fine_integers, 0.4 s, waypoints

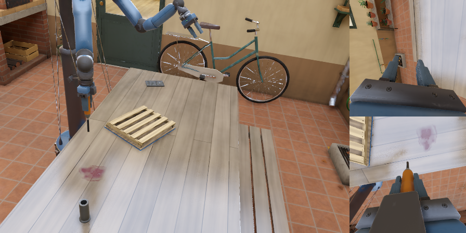R 286 -655 290, 3 -7 -100, 0 -100 7, 30. L 741 39 544, 69 -18 -70, -64 29 -71, 44. Base. Camera 837 -1807 1065, -8 84 -54, 98 16 12
28646,-65548,29009,30754,56,437,3005,74134,3922,54369,-14022,20689,-7985,4421,0,0,0

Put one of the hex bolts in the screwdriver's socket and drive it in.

28647,-65592,29051,30756,56,437,82,74131,3867,54375,-14020,20690,-7985,4421,1,19,1
